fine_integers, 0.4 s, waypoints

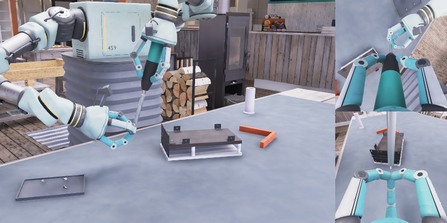R 498 -187 84, 19 89 -41, 76 -39 -51, 0, tips 0 -8 133, 7 4 132, -7 4 133. L 519 -147 248, -13 -25 -96, -38 -88 28, 27, tips 0 21 146, 19 -11 146, -19 -11 146. Base. Camera 1268 -629 389, -78 57 -26, 59 81 1
49790,-18679,8449,-19206,-7777,-7518,0,0,-787,13254,690,410,13238,-695,405,13311,51888,-14703,24797,28079,-5875,-1111,2743,0,2115,14586,1920,-1146,14591,-1872,-1083,14601,0,0,0

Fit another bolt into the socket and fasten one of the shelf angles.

49627,-17465,8513,-19328,-8380,-7848,49,0,-671,13201,590,304,13150,-502,280,13132,54825,-8440,24540,30543,-6387,-152,1276,100,-75,13487,-1485,533,12095,1325,419,12404,1,0,1
